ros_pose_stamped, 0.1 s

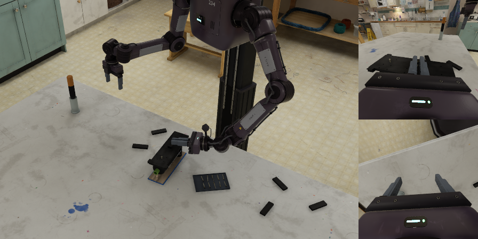R 404 -379 152, 1 -1 -100, -12 99 -1, 90. L 417 139 115, 63 -77 -10, -77 -63 -10, 6. Base. Camera 1302 1258 1332, -50 -62 -61, -78 62 1
right_pose: {position: {x: 0.4043, y: -0.3790, z: 0.1519}, orientation: {x: -0.062, y: 0.998, z: -0.004, w: 0.003}}
right_gripper: {position: 0.0902}
left_pose: {position: {x: 0.4169, y: 0.1392, z: 0.1154}, orientation: {x: 0.654, y: -0.349, z: 0.621, w: 0.254}}
left_gripper: {position: 0.0060}
base: {forward: 0.0000, left: 0.0000, turn_left: 0.000}

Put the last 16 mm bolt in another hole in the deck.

right_pose: {position: {x: 0.4042, y: -0.3788, z: 0.1520}, orientation: {x: -0.062, y: 0.998, z: -0.003, w: 0.003}}
left_pose: {position: {x: 0.4169, y: 0.1397, z: 0.1137}, orientation: {x: 0.653, y: -0.350, z: 0.622, w: 0.254}}
left_gripper: {position: 0.0035}
base: {forward: 0.0000, left: -0.0001, turn_left: 0.000}
